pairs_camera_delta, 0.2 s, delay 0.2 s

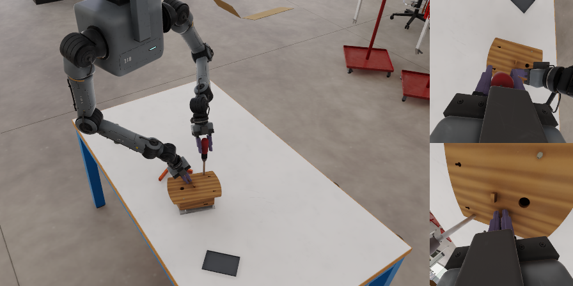R -131 175 1968, 37 63 68, -80 59 -11, 7. L -44 30 1898, 14 97 20, -95 19 -25, 39. Base. Camera 2277, 3 -77 -64

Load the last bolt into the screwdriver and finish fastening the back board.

R: position x=-1 y=+2 z=+2 rotation rx=-0.1 ry=+0.0 rz=+0.1 grip=+2 | L: position x=+1 y=+3 z=+4 rotation rx=+0.1 ry=+0.1 rz=-0.1 grip=-39 | base forward=+0 left=+0 turn_left=+0.0
